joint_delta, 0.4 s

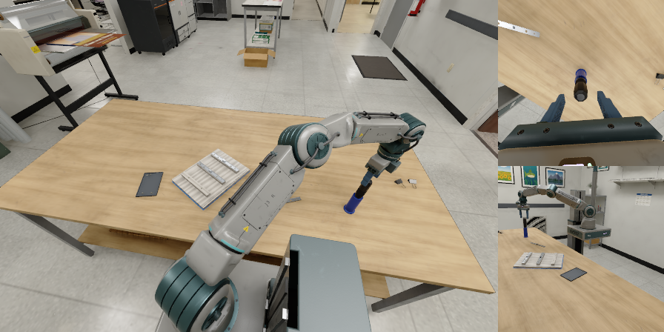R joints 118 61 -44 53 38 78 74, -422 -473 217, 1 0 -100, -73 -69 -1, 62. Torso joints 535. Base. Head -80 47. Camera -63 71 786, 12 -67 -73, -98 -17 0

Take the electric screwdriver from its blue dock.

R488528506545519434528500 B500500500
